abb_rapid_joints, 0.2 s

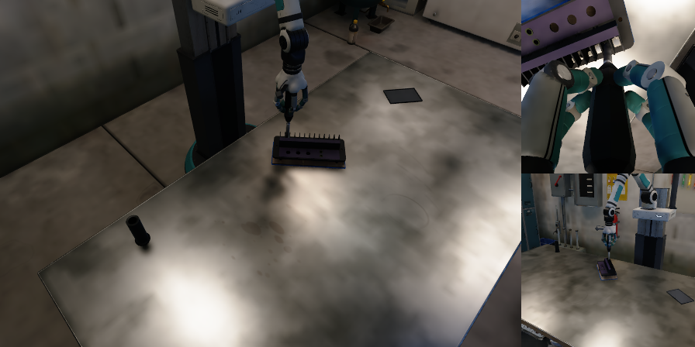R joints 19 38 113 0 28 -163, 512 -155 202, 0 0 -100, -81 59 0, 32, tips 0 -23 147, 22 -7 147, 14 19 147, -14 20 148, -22 -7 147. Torso joints 832. Base. Camera 1103 -917 973, -45 47 -76, 73 69 -1
MoveAbsJ [19.0,38.4,113.2,-0.1,28.4,-162.8], vmax, fine, tool0;
g_MoveTo 31.6;
Set_thumb [0.0,-22.7,147.2];
Set_index [21.8,-7.0,146.7];
Set_middle [13.8,19.4,147.1];
Set_ring [-14.3,20.3,147.5];
Set_little [-21.8,-7.4,147.2];
Set_torso [832.2];
Set_base [0.0,0.0,0.0];

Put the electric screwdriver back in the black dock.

MoveAbsJ [18.9,37.8,113.5,-0.1,28.8,-162.8], vmax, fine, tool0;
g_MoveTo 13.3;
Set_thumb [0.0,1.3,130.2];
Set_index [-9.3,3.0,122.7];
Set_middle [-6.2,-7.6,122.1];
Set_ring [5.7,-8.7,121.5];
Set_little [10.2,3.6,122.2];
